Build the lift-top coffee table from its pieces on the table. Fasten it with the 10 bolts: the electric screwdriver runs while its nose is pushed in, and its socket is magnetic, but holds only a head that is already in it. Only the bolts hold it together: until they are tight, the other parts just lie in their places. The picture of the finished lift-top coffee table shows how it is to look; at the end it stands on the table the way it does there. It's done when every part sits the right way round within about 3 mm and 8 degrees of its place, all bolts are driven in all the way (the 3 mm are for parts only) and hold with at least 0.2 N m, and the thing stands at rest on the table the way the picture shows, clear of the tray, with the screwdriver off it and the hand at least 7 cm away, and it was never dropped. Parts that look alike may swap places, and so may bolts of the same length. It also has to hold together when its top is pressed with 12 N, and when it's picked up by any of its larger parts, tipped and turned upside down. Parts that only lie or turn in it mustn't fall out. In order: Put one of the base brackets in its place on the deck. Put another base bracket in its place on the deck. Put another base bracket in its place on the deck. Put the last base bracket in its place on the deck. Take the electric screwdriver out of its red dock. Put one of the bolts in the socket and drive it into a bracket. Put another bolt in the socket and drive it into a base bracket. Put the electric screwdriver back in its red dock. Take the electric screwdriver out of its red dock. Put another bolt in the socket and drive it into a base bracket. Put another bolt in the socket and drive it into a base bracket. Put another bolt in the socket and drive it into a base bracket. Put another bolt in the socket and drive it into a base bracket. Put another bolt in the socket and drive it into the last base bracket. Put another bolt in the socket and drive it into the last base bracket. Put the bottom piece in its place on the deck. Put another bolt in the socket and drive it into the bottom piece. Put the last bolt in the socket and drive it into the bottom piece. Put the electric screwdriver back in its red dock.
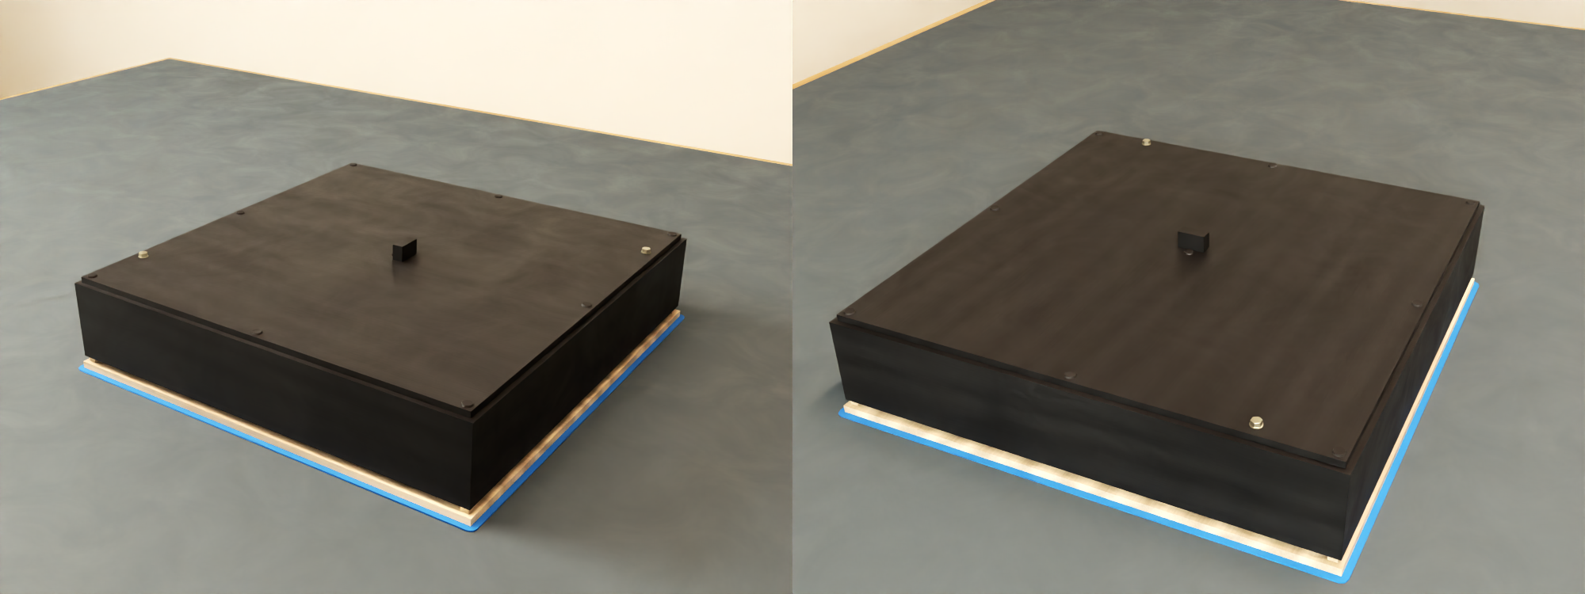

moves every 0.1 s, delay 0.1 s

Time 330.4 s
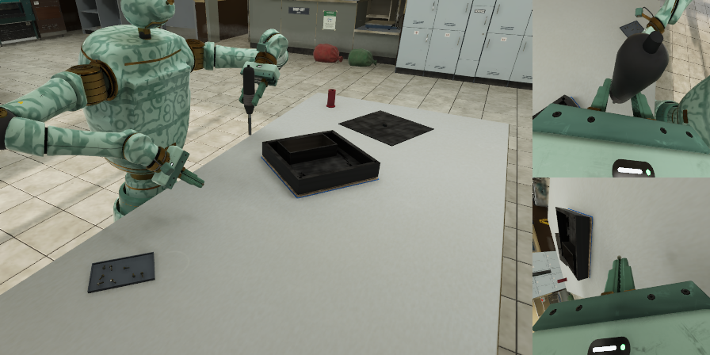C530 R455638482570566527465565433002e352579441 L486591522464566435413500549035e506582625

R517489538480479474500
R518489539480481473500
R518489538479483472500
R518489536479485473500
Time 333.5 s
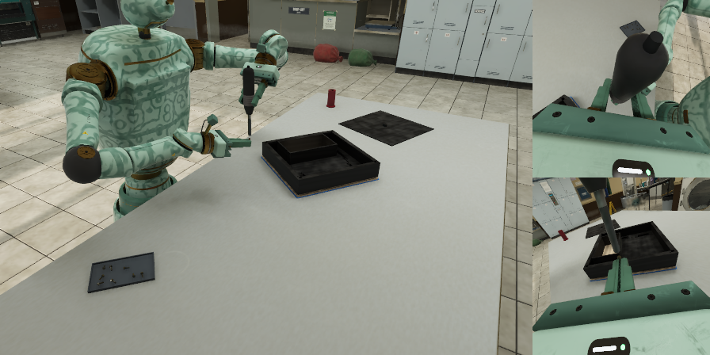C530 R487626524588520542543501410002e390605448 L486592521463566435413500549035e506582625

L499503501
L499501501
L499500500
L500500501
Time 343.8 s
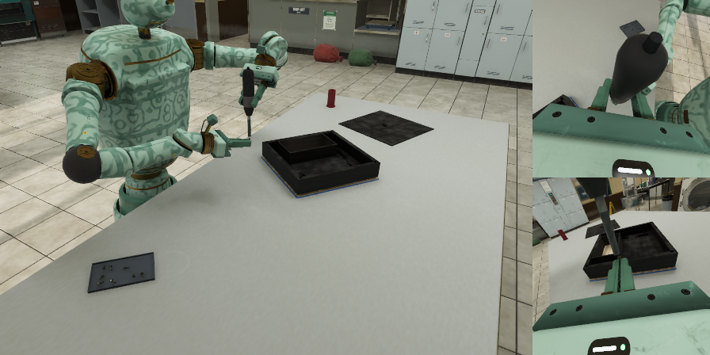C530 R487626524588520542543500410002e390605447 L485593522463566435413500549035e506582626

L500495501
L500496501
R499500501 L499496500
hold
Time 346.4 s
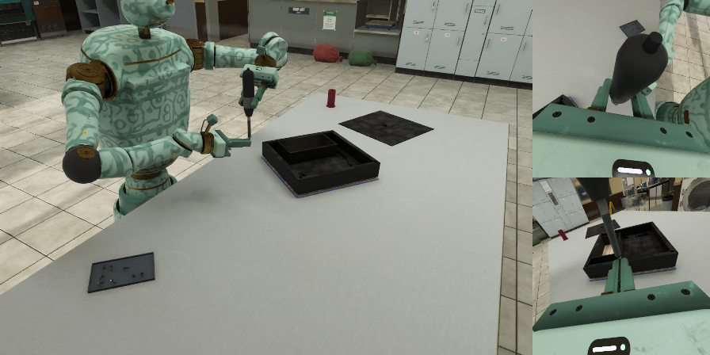C530 R487625524588520542543500410002e390605447 L485594521463566435413500549035e506582626

L502500502
L500499501
L497499501
L498499500
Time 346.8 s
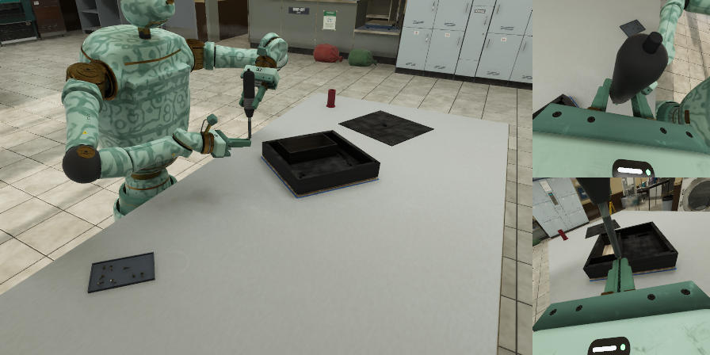C530 R487625524588520542543500410002e390605447 L486594522463566435413500549035e506583626

L501499499
L501499500500494500500
L500499501500486500500
L500498501499482500500
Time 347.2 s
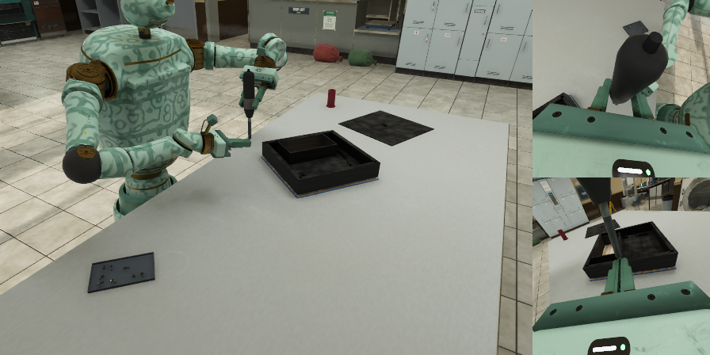C530 R487626524588520542543500410002e390605447 L486594521468566432410500543035e506582627

L499498500500482500500
R500500500 L501499500500482500500
L502499500500481500500
L501498501500481500500
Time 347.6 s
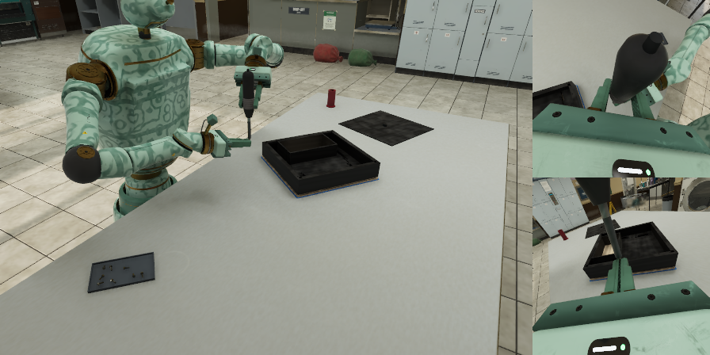C530 R487626524588520542543500410002e390605447 L486594521488566426401500515035e506579630

L500498502500482500500
L500498501500482500500
L501499499500481500500
L501499500500481500500
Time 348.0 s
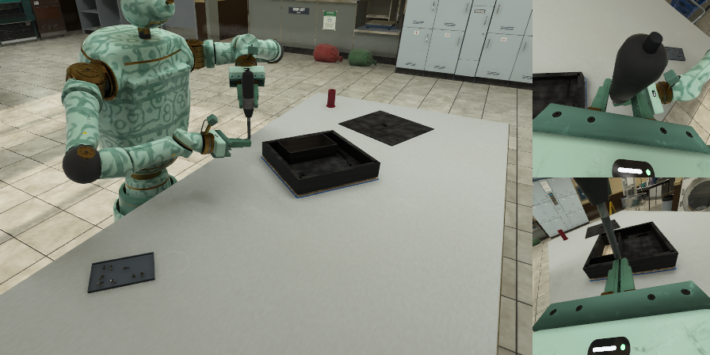C530 R487626524588520542543500410002e390605447 L487594521510566426401500487035e506574629

L502498502500481500500
L501498502500481500500
L499498501500481500500
L499499500500482500500
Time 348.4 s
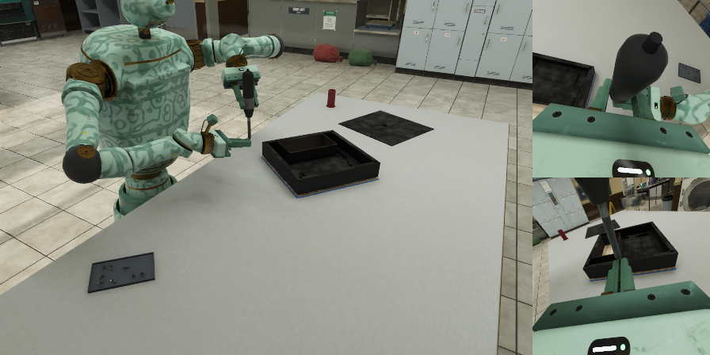C530 R487626524588520542543500410002e390605447 L488594521531566432409500459035e506568623

L502499500500481500500
L502499502500481500500
L500498503500482500500
L499498502500488500500
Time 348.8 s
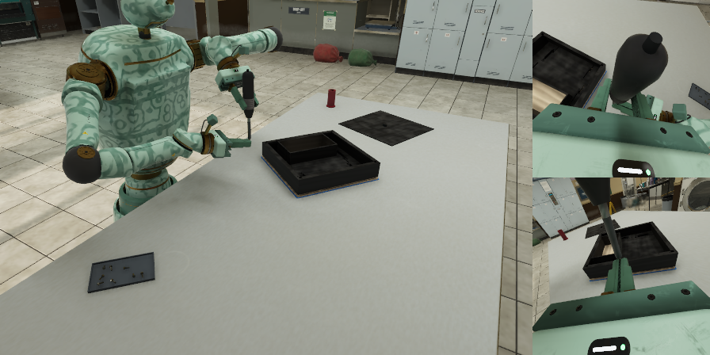C530 R487626524588520542543500410002e390605447 L489595521547566441422500437035e504560613

L499498500501495500500
L499497500
hold
hold
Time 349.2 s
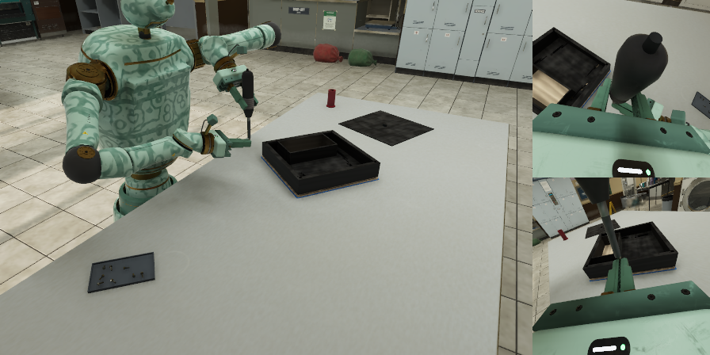C530 R487626524588520542543500410002e390605447 L489594522553567447430500429035e502556609

hold
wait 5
L500498501
L500497501
hold
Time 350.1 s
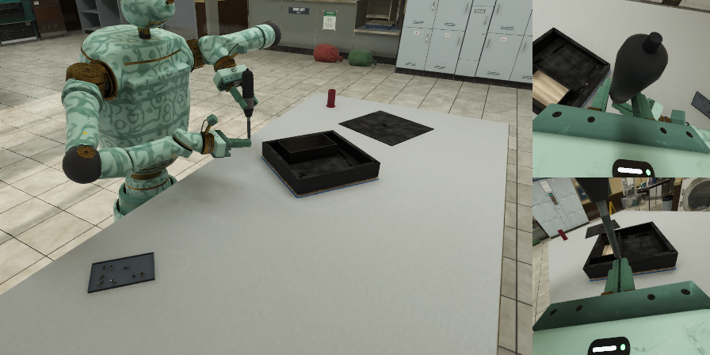C530 R487626524588520542543500410002e390605447 L489594522553567447429500429035e502556609

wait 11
L499499500
L499500499
hold
L499500500
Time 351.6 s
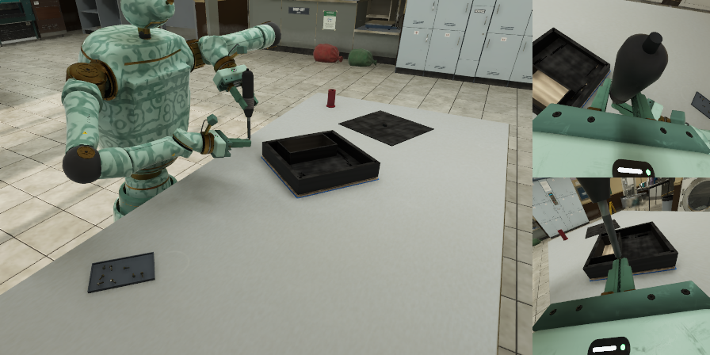C530 R487626524588520542543500410002e390605447 L489594521553567447429500429035e502556609

L500500502
hold
L497499502
L497498500
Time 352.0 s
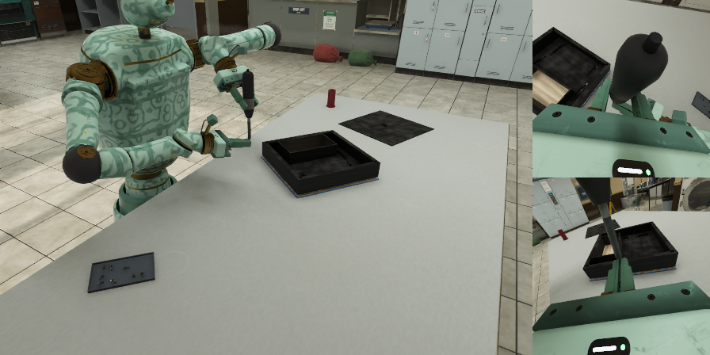C530 R487626524588520542543500410002e390605447 L489594522553567447429500429035e503556609

L500499499
L501499499500504500500
L499499501500512500500
L498498502499517500500
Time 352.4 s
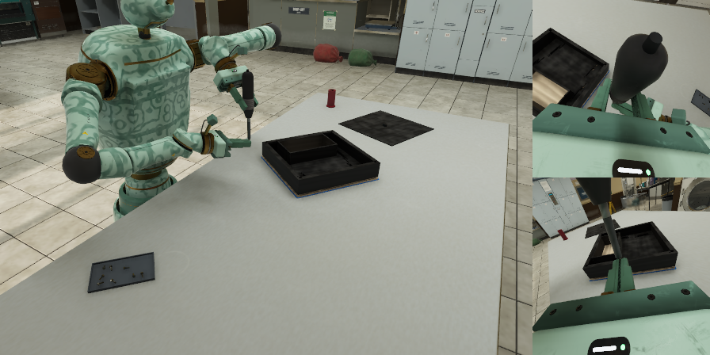C530 R487626524588520542543500410002e390605447 L489594521550567445426500433035e503557610

L497498500499519500500
L497499499500519500500
L499499499500519500500
L499498501499519500500
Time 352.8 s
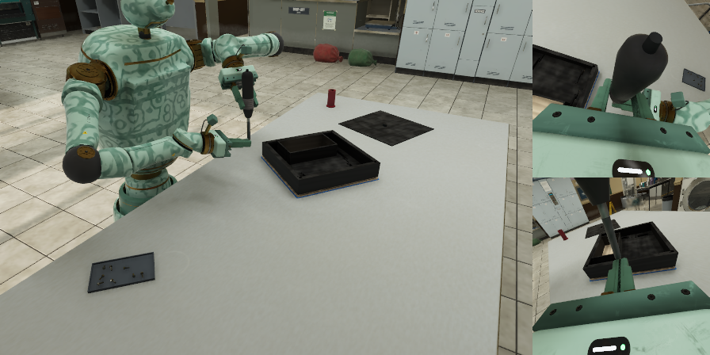C530 R487626524588520542543500410002e390605447 L488594521532567433410500456035e506566619

L497498502499519500500
L496499501500519500500
L498499499500518500500
L499499499499519500500
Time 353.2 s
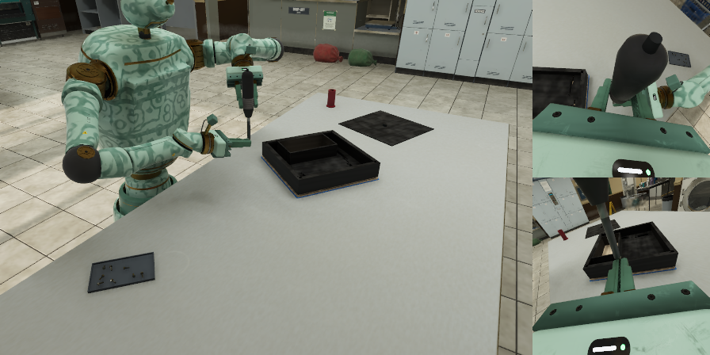C530 R487626524588520542543500410002e390605447 L487594521512567426401500484035e506572627

L499498502499519500500
L498498503500518500500
L496499501500518499500
L497499500500519499500
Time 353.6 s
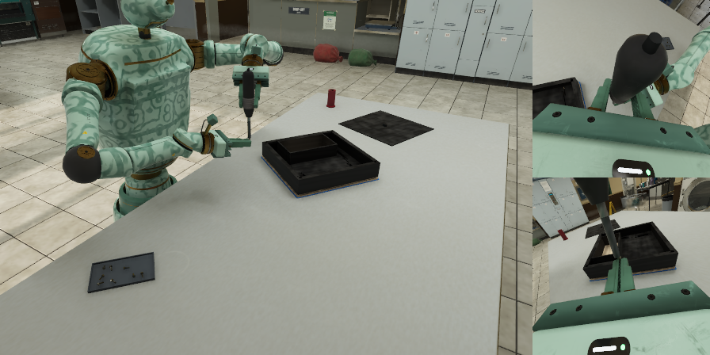C530 R487626524588520542543500410002e390605447 L486594521490566426401500513035e506577631

L499498500500519500500
L500498501500519500500
L498499502499519500500
L497499502499514500500
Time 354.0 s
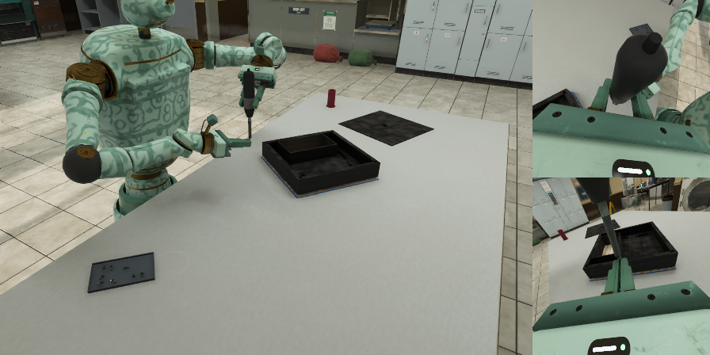C530 R487626524588520542543500410002e390605447 L486594521469566432409500541035e506580629

L498497500500506500500
hold
hold
L500498501
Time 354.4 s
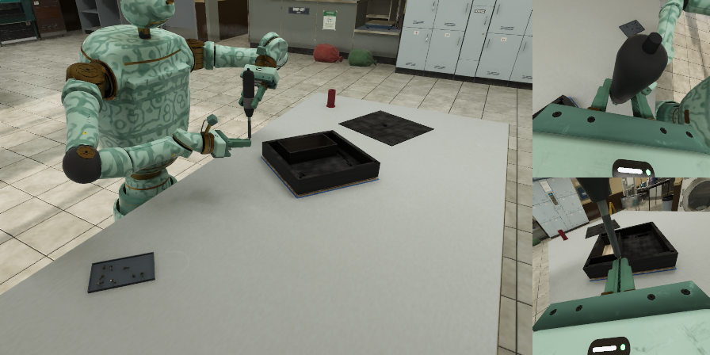C530 R487626524588520542543500410002e390605447 L485594521463566435413500549035e506581626

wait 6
L499498501
hold
L499497501
hold
hold
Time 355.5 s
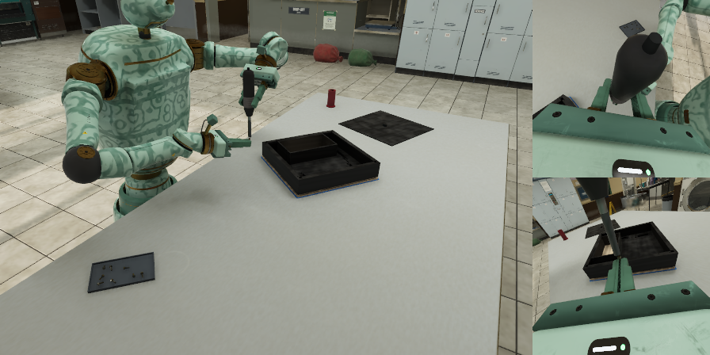C530 R487626524588520542543500410002e390605447 L486593522463566435413500549035e506581626

hold
L500499500
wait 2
L499497501
hold
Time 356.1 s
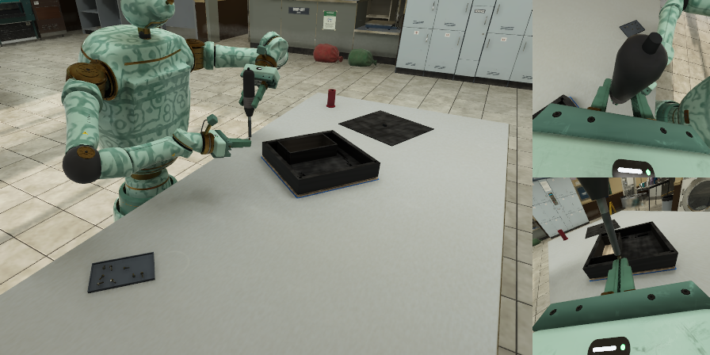C530 R487626524588520542543500410002e390605447 L486593521463566435413500549035e506581626

L499496500
L499495500
L499495501
L499495501
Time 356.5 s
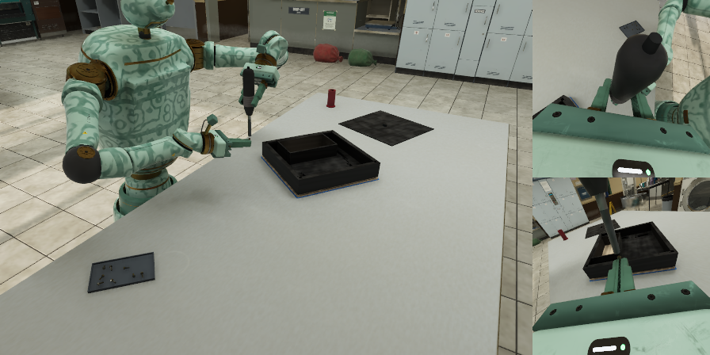C530 R487626524588520542543500410002e390605447 L486592521463566435413500549035e506580626

L500496501
L500497500
hold
hold
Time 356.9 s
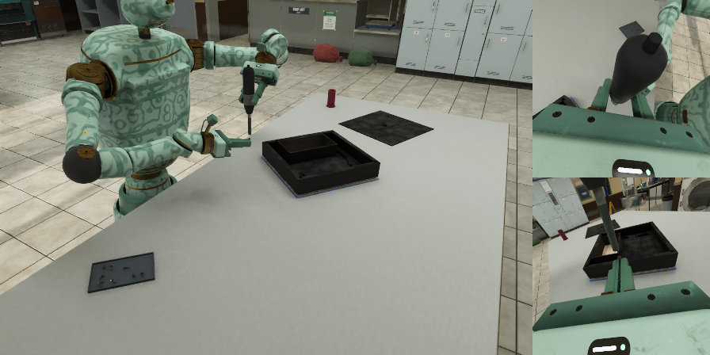C530 R487626524588520542543500410002e390605447 L486591521463566435413500549035e506580626

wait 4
R498500500
R492499497
R485499493 L499498501
R476500489
R471500486501500501500
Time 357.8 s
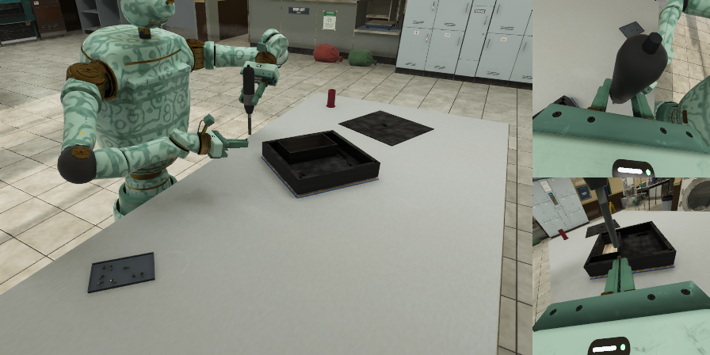C530 R485626523589520542543500410002e386604446 L486591521463566435413500549035e506580626

R470501482504501504500
R472504478508502509500
R477508472514505517500
R481511466520509525500
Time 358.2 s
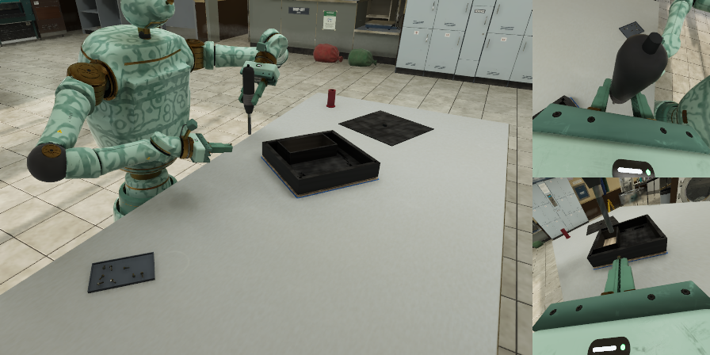C530 R471627514588524542541509409002e371600443 L486591522463566435413500549035e506580626

R483512464522512528500
R483512463522514529500
R482511462522516529500
R482511463521518528500
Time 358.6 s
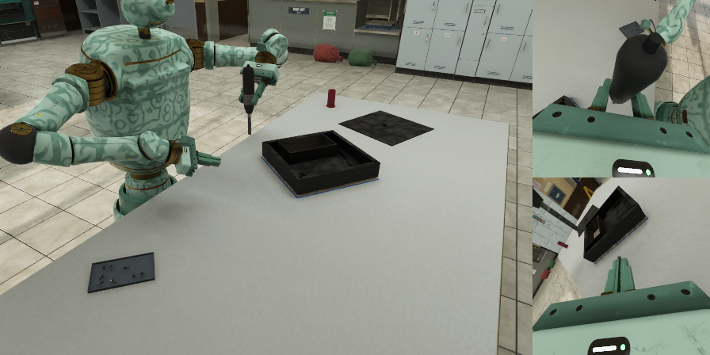C530 R463632499581545538514549414002e361585440 L486591522463566435413500549035e506580626

R482511463519520527500
R483511462518521527500
R483511462517523526500e487497502
R482512462516525526500
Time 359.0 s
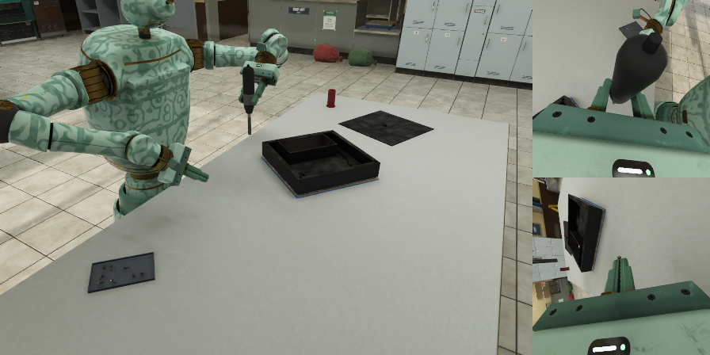C530 R456636482569564533467569436002e355573440 L486591522463566435413500549035e506580626

R482512462515526526500e491506502
R482510462514527525500
R480511463512529524500
R481510462509530523500
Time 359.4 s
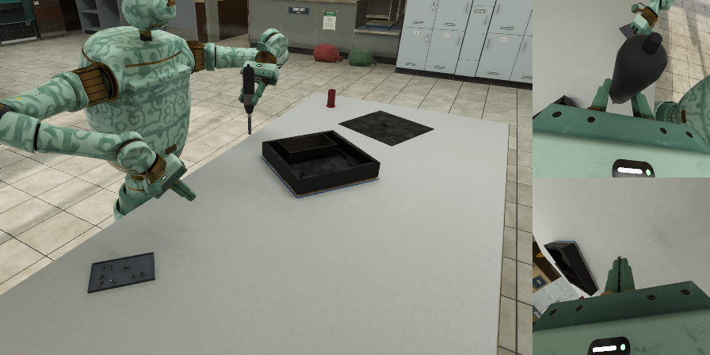C530 R448642466553581526423558474002e350575441 L486591522463566435413500549035e507580626

R481511461507531522500
R481510461506532521500
R480509461505533520500
R480509461503534520500
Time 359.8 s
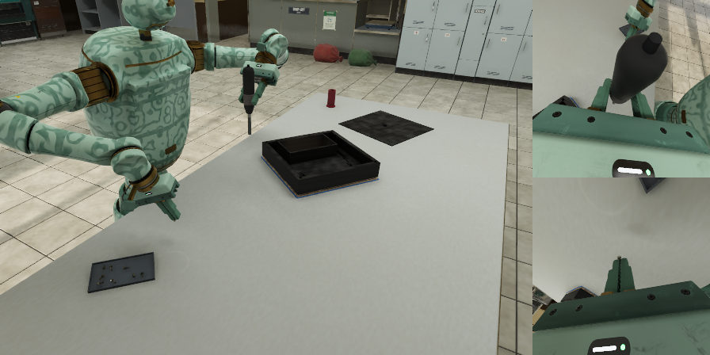C530 R440646449534592517407530522002e351574441 L486591521463566435413500549035e507580626

R480509461500535519500
R481509462498534518500
R482510464497533516500e515502498
R484511469496529514500
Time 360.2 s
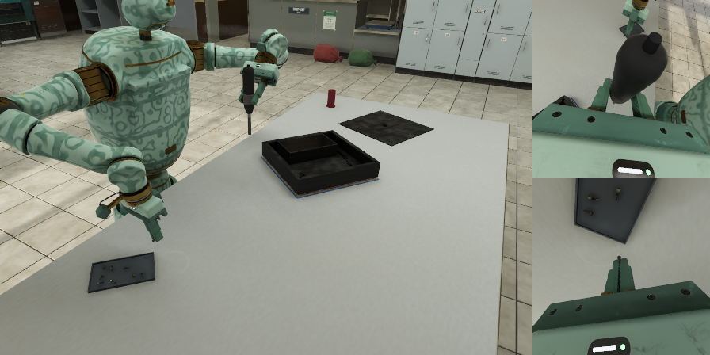C530 R432650434516598508422508562002e356573440 L486591521463566435413500549035e507580626

R489514479497519509500
R495515490498509504500
R498514497
R499510499499501500500
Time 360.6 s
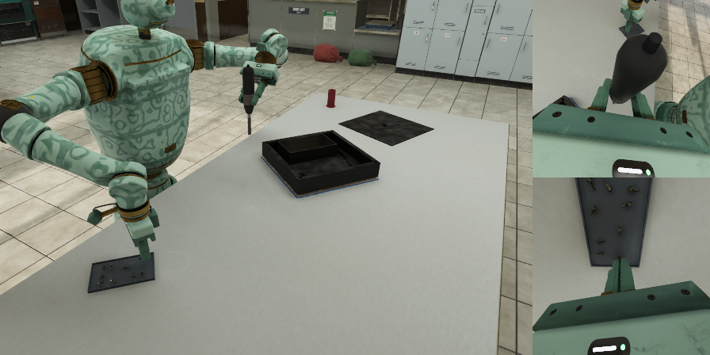C530 R427657422501600502449499586002e362574439 L486591521463566435413500549035e506580626

R499506500
R500503500
hold
hold
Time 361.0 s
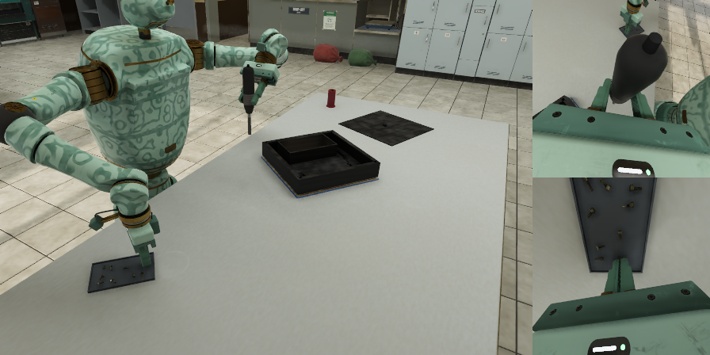C530 R427661422501600501450499587002e363575439 L486591521463566435413500549035e506580626

hold
R499500501500500500514
R499500501500500500507
hold
R500499500
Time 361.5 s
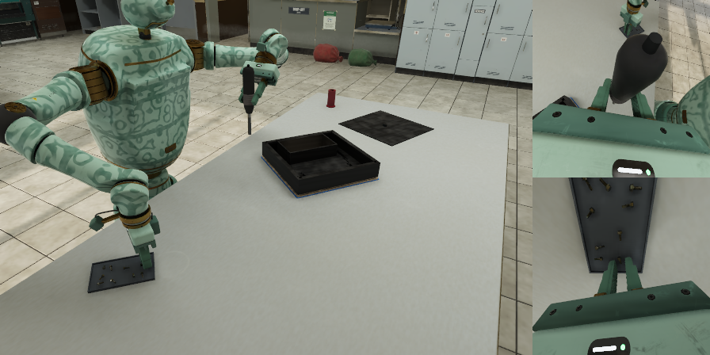C530 R427661422501600501450499587008e363575439 L486591521463566435413500549035e506580626

hold
hold
hold
R499497500
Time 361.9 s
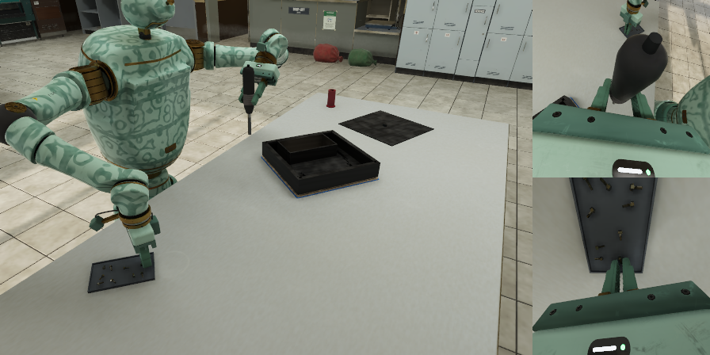C530 R427661422501600501450499587007e363575439 L486591521463566435413500549035e506580626

R499494500
R500491500
R500489501
R500488501
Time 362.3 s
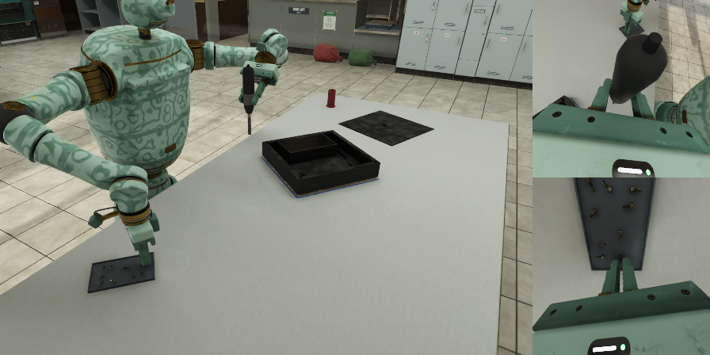C530 R427658422501600501450500586007e362575439 L486591521463566435413500549035e506580626

R499488500
R499490500
R500493500
hold
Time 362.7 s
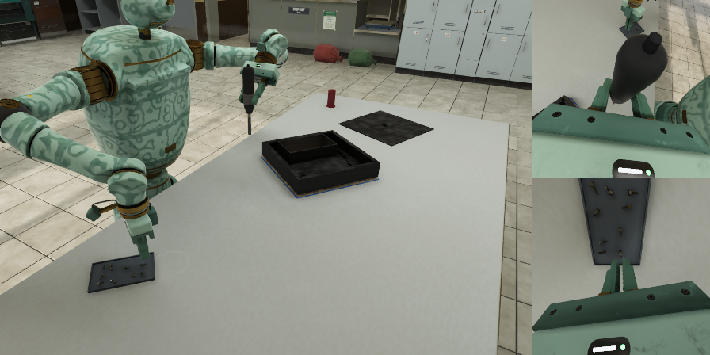C530 R427654422501600501450500587007e360574439 L486591521463566435413500549035e506580626

hold
R499499501
hold
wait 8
R500499500500500500503
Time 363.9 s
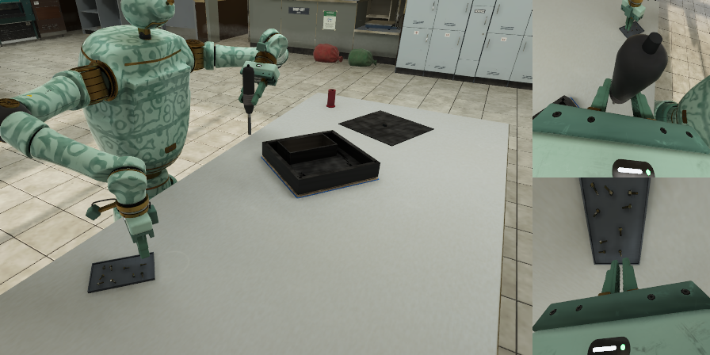C530 R427653422501600501450499587007e360573439 L486591521463566435413500549035e506580626

R498499499500501500500
R495499499500502500500
R490498498500504500500 L499499501499501500500
R487498497500505500500
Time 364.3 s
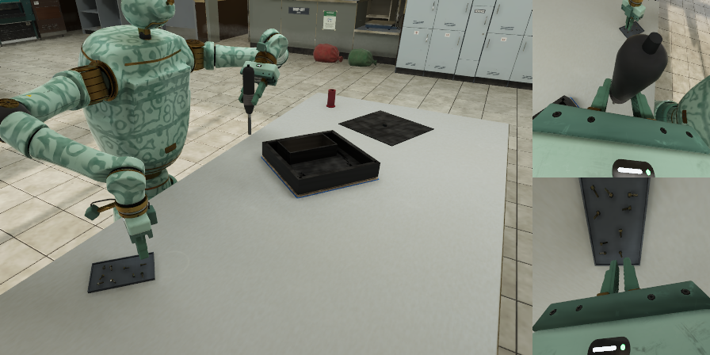C530 R426653421500600501451499587010e360574439 L486591521463566435413500549035e506580626

R486498496500506500500 L500498502
R485498496500506500500
R487498496499505500500
R491498497499504500500
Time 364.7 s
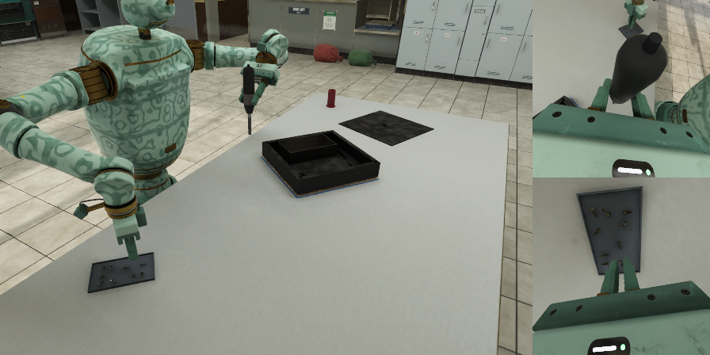C530 R420653420501600501459499591010e354574440 L486591522463566435413500550035e506580626

R496499499500502500500
hold
hold
hold
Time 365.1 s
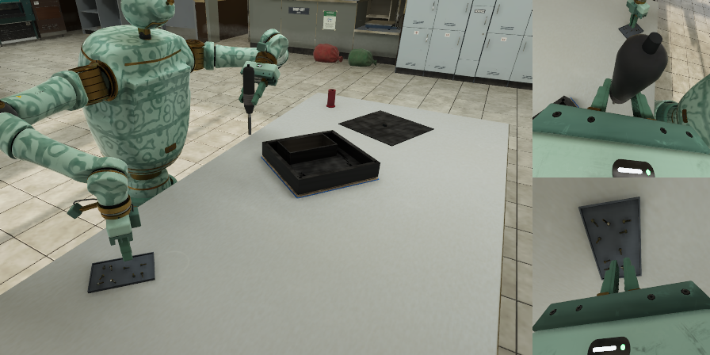C530 R418652419501600501462500593010e352575441 L486591522463566435413500550035e506580626

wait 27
R499500501
R499503501
R499507500500501500500
R500512500
R500514501500501499500
